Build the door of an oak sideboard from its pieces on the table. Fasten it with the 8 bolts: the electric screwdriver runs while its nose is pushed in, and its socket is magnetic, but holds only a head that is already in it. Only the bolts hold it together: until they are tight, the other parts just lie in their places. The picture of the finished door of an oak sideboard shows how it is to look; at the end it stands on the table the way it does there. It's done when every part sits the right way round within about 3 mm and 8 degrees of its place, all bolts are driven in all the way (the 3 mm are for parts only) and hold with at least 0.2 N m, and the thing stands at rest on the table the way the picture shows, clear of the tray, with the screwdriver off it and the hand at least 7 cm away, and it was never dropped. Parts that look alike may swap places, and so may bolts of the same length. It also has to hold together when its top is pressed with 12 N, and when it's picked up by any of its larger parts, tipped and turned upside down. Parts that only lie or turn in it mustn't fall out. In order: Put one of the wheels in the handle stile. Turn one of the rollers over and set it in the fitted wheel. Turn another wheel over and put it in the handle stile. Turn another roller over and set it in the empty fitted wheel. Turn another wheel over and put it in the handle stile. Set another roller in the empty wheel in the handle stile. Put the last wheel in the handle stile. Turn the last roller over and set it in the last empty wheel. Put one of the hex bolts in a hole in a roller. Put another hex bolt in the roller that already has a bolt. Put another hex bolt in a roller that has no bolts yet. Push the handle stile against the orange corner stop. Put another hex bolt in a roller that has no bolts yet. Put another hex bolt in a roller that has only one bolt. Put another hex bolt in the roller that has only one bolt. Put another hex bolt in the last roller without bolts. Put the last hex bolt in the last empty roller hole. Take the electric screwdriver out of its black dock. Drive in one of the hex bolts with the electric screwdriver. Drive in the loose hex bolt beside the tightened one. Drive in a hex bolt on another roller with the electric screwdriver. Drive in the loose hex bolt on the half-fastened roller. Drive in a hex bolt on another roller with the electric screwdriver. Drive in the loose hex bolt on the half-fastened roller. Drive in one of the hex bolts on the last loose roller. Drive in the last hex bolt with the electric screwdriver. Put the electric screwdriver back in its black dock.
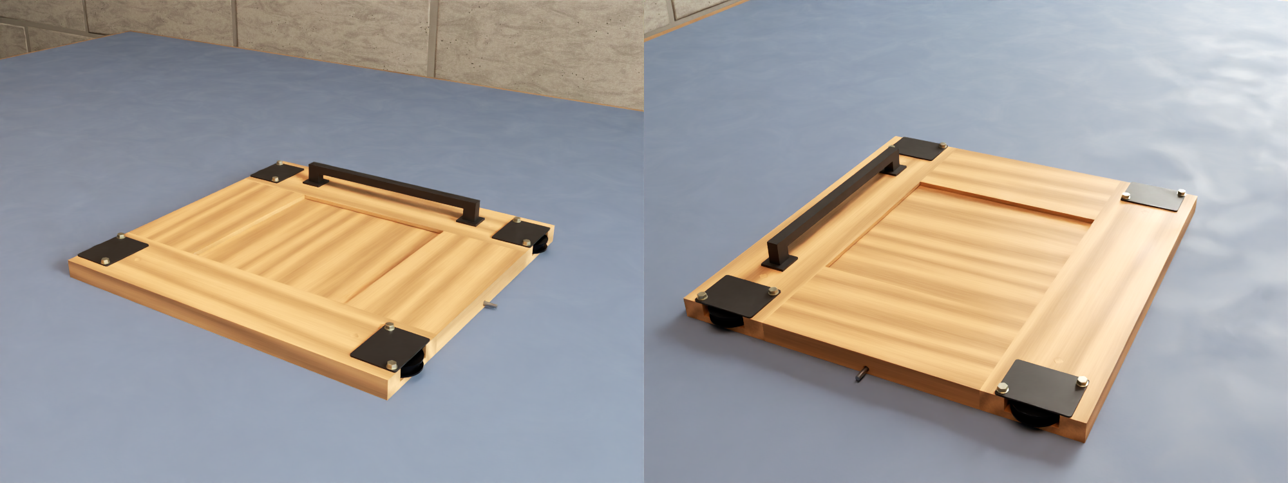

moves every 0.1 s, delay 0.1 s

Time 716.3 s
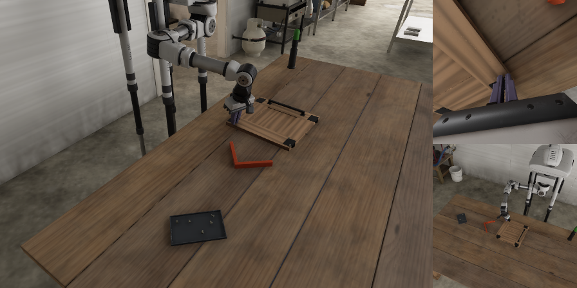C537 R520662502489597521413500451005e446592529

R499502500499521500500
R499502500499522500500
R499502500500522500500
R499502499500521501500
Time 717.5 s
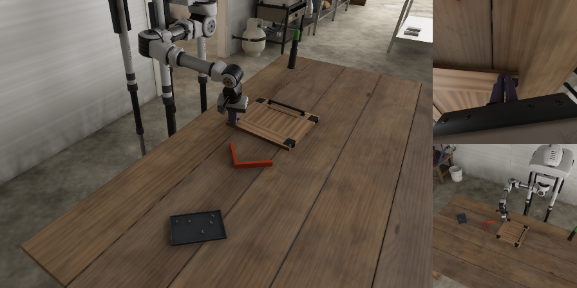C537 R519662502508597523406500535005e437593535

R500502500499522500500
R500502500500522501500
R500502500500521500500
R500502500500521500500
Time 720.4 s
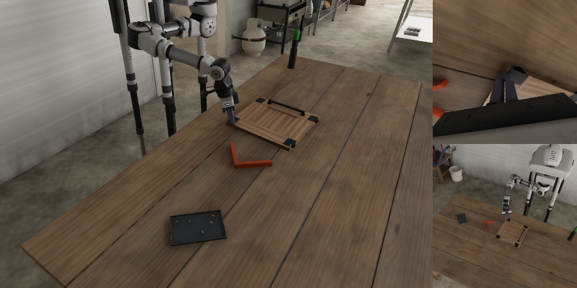C537 R518662503523597501497500600005e426588543

R500501500500500500507
hold
hold
hold
hold
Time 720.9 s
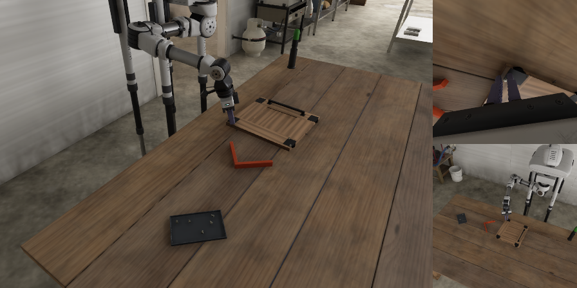C537 R518663503523597501497500600012e426588543

hold
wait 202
R500498500
R500491499
R500485500500499500500
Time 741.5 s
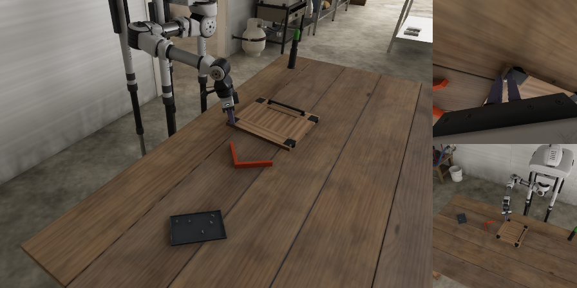C537 R518661503523597501497500600012e426587543

R501483501500497501500e501495500
R504485503500492502500
R509488504499483505500
R513490506498474507500
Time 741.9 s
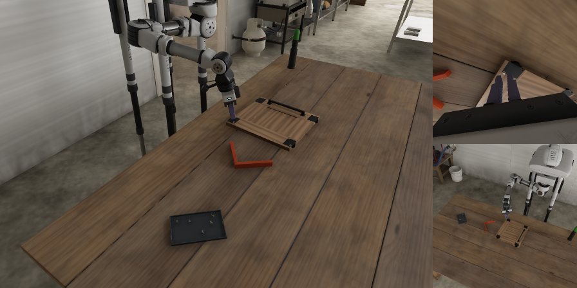C537 R520655504520598503485500599012e428584542

R517492508497468509500
R518493509496465510500
R519493509495464509500
R519494509494464508500
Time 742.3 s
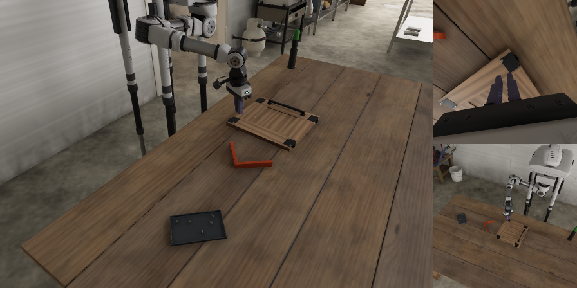C537 R527652507505600504441500580012e440579534

R519495510492464508500
R519496510491464507500
R519496510491464505500
R519496510490464504500
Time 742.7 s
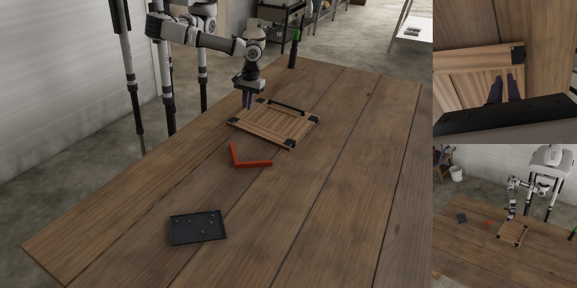C537 R534650510496600494411500546012e448575531

R519497510489464502500
R519498509489464501500
R518498509490464500500
R519498509490463499500
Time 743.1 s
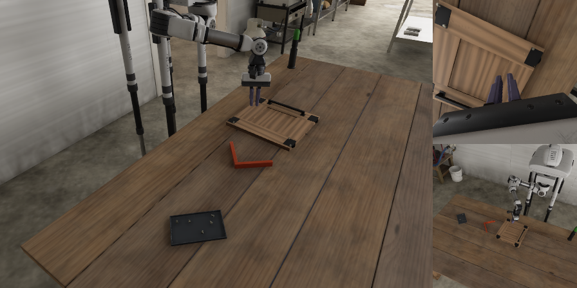C537 R543649515502597476401500490012e453572529

R519499509490463497500
R518499509490464495500
R518500510491464494500
R518500510492464493500
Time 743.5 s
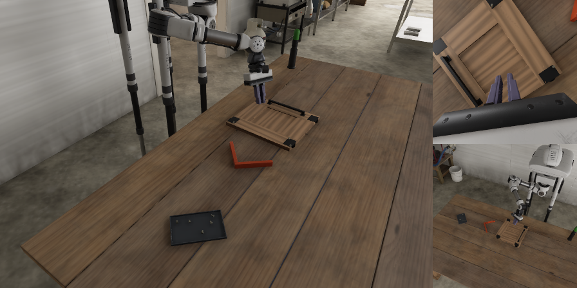C537 R549649518519593469415500447012e451572530

R518501509493464492500
R518500509494464491500
R518501509495464490500
R518502509496463490500
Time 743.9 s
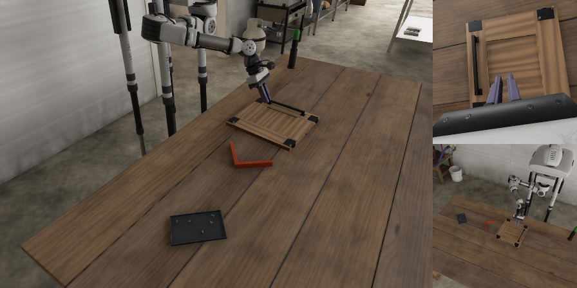C537 R558649523547586479459500409012e442579533

R519502509497463489500
R519502509498463489500
R519503509500464489500
R519505509502463489500
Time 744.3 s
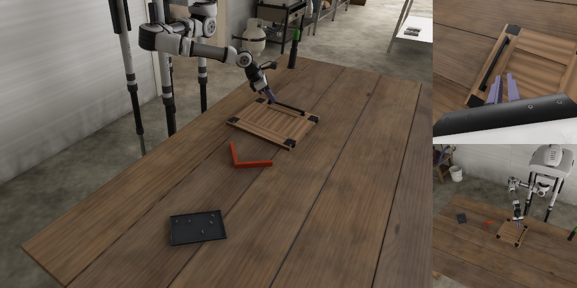C537 R566650526564577506509500400012e440590533

R519506509503463489500
R519507510504463489500
R520507511505463490500
R520508511506463491500
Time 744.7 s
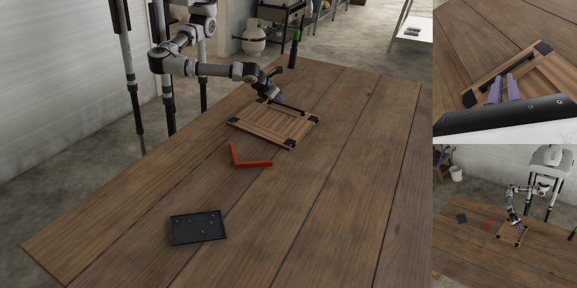C537 R573652530561566544558501418012e451612529

R520509510507463492500
R519510509508463493500
R518510509508465495500
R517509508508468496500
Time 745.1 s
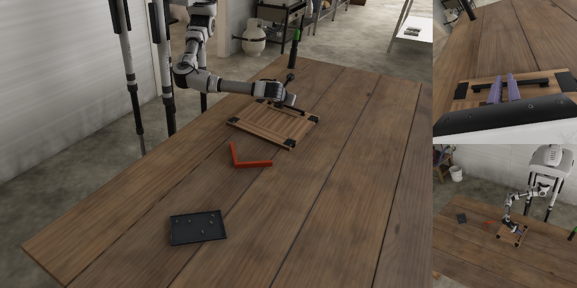C537 R581656534535553577591500458012e477621525

R514507507507473497500
R511506505506478499500
R507505503504485500500
R505503502502491500500
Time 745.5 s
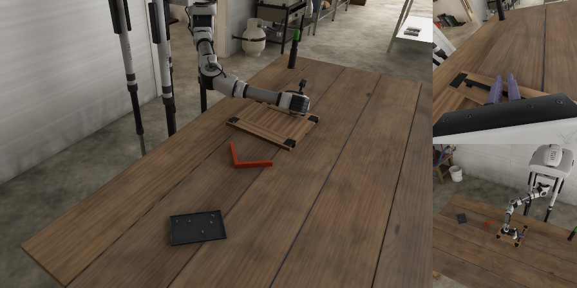C537 R586659536510545589599500489012e501621526

R502501501501496500500
hold
hold
hold
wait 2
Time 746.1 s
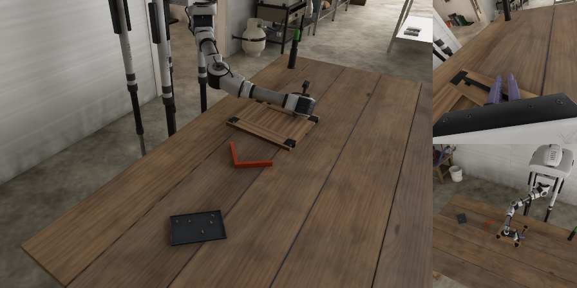C537 R587659536507544590600500493012e504621526

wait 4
B500498500
B500497500
B501495500
B501494500
B501493500
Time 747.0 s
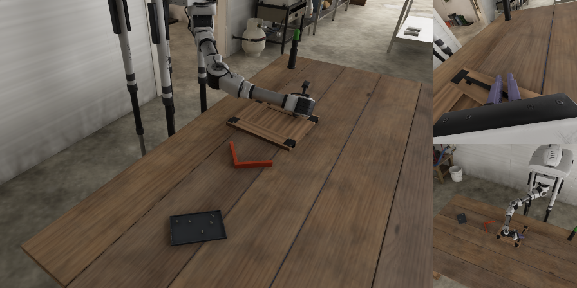C537 R586659535507544590600500493012e503621525

B500492500
B501491500
B501490500
B501490499
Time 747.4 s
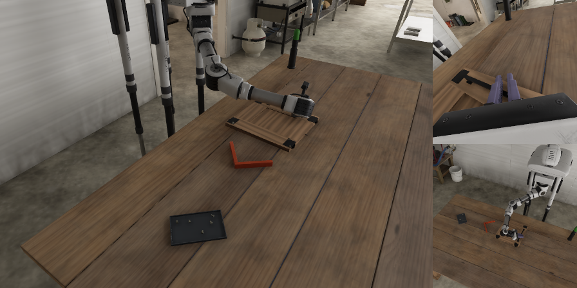C537 R585659533507544590600500493011e501621522

B501490499
B501489500
B501489500
B501489500
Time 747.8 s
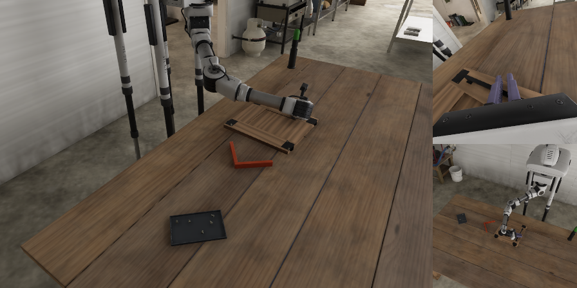C537 R583658529507544590600500492011e499621518

B501489500
B501489500
B501490500
B501491500
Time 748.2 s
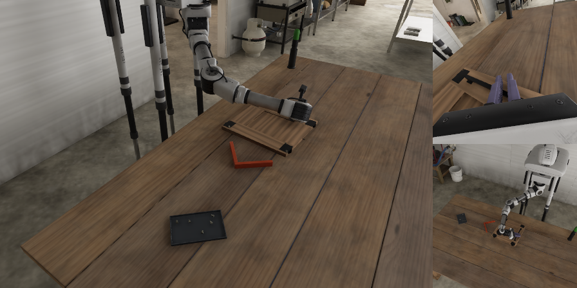C537 R581658525507544590600500492011e497622514

B501491500
B500492500
B500493500
B500495500
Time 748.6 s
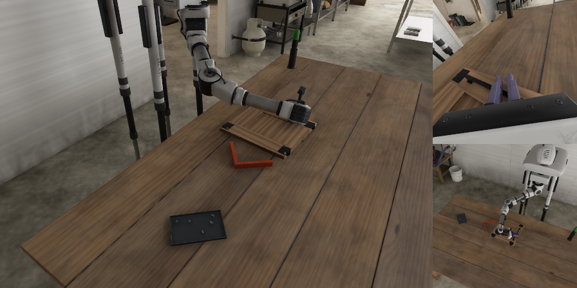C537 R579658522507543590600500492011e495622511

B501496500
hold
hold
B500499500
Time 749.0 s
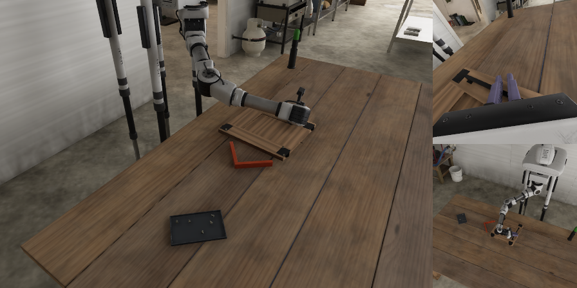C537 R578658521507544590600500492012e495621510

hold
B500497500
B500496500
B501494500
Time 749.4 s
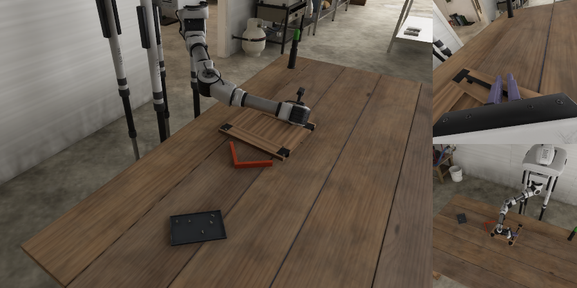C537 R578658520507544590600500492011e494621509

B501493500
B501492500
B500492500
B501491500
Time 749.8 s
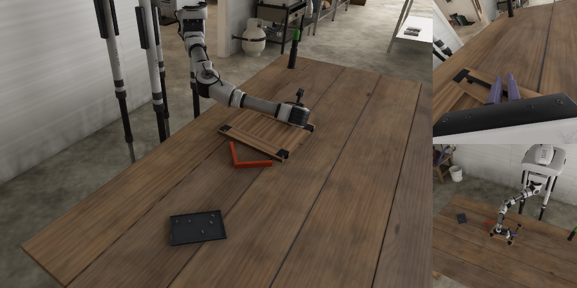C537 R576658518507544590600500493011e493621506

B501490500
B501490499
B501489499
B501489500
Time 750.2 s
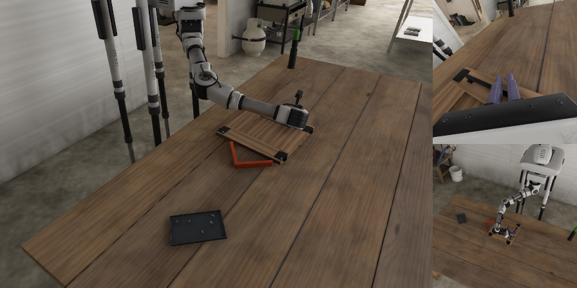C537 R575658514507543590600500492011e491622503

B501489500
B501489500
B501489500
B501489500
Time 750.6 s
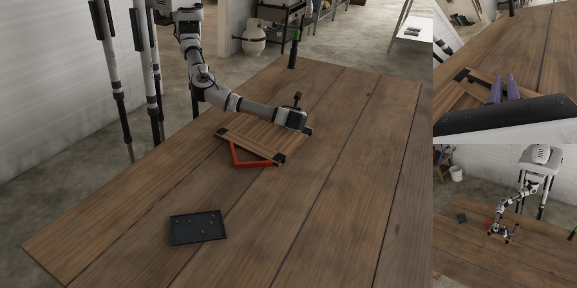C537 R573658512507543590600500492010e489622499

B501490499
B501491499
R492505484497499501500 B501492499
B501493499
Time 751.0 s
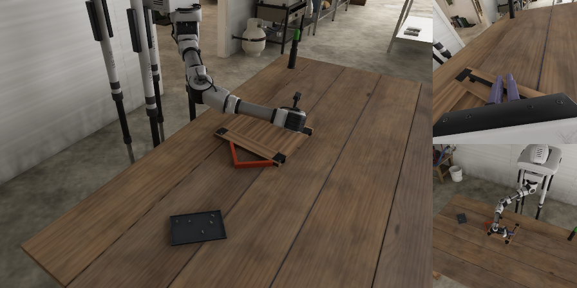C537 R572657511508541591600499492009e487623496

B500494498
R490506478 B500495498
B500496499
R499501498500500500504 B500501500
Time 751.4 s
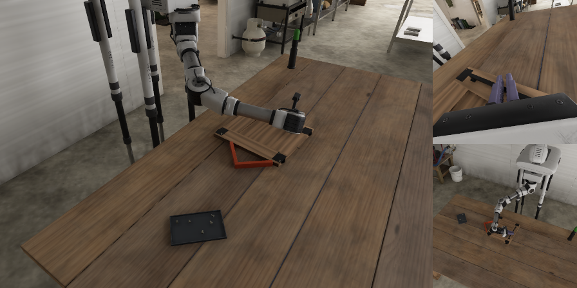C537 R572657510509540591600498491008e486623495

R500502498500500500504
hold
hold
hold
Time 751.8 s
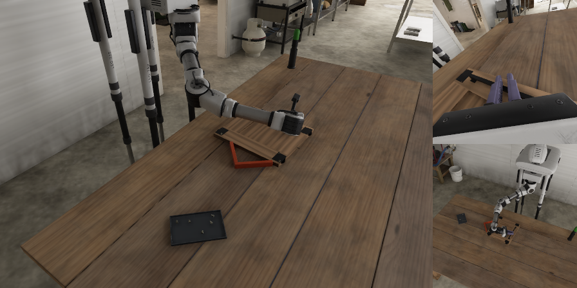C537 R572657510510538592599498490011e485624495

R498503498498499501497
hold
hold
hold
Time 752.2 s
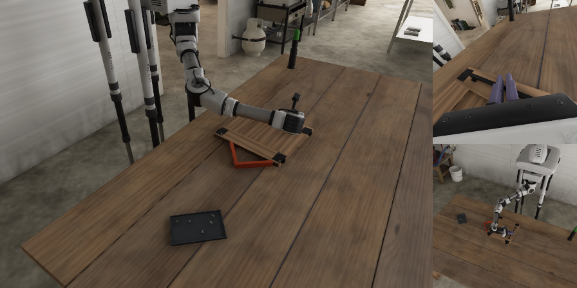C537 R572657510509539592600499491007e485624495

hold
R500500500500500500500
hold
hold
hold
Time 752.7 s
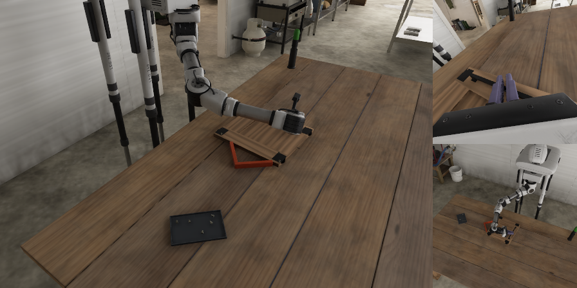C537 R572657510508539592600499491007e486624495

hold
hold
hold
hold
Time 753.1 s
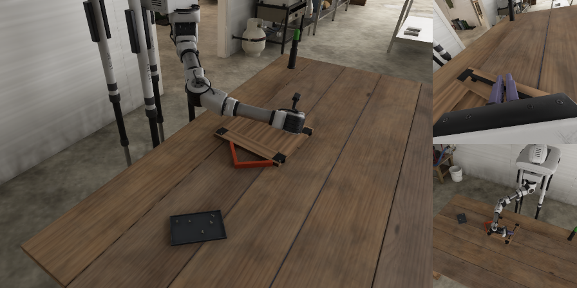C537 R572657510509539592600499491007e486624495

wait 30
R501500499500500500505
R502498493499500500500
R504496486497499501500
R505499481496499501500
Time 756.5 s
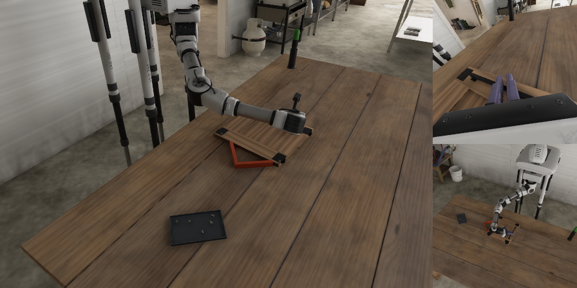C537 R573656507508541591600499491012e488622495

R506505481497499501500
R504509486498499501500
R503509491498499501500
R501510497
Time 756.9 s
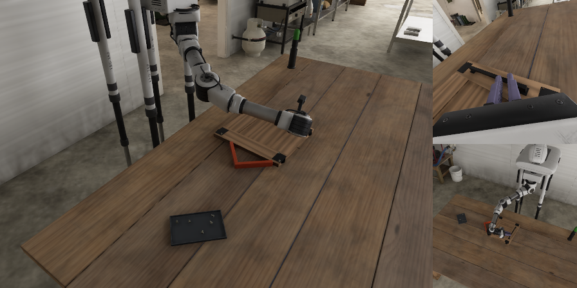C537 R574656501507543590600499493012e495619496

R501510499
hold
hold
hold
hold
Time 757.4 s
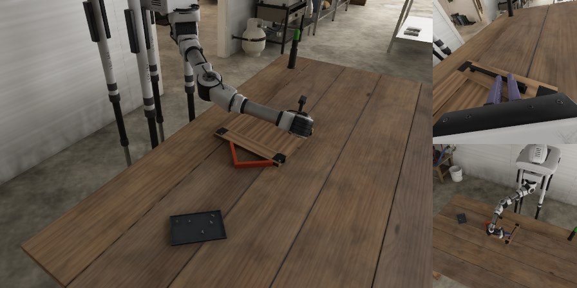C537 R575657501507543590600499493012e496619496

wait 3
B500499500
B500497500
B500495500
B501492500
B501488499
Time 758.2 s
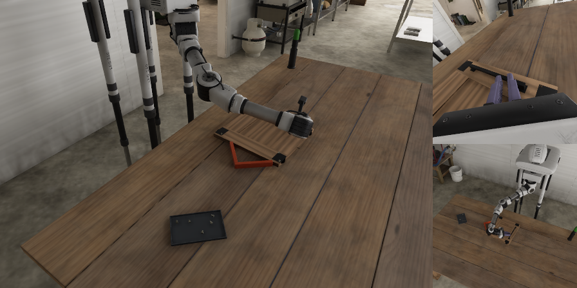C537 R574657500507543590600499493012e495619495

B501485499
B501482499
B501480499
B501477500
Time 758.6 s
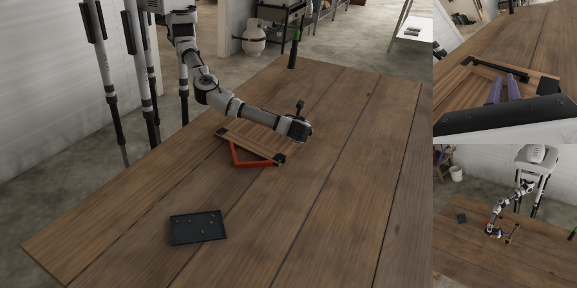C537 R570659494506543590600500493012e491620489

B501475501
B502472501
B502470500
B502467499
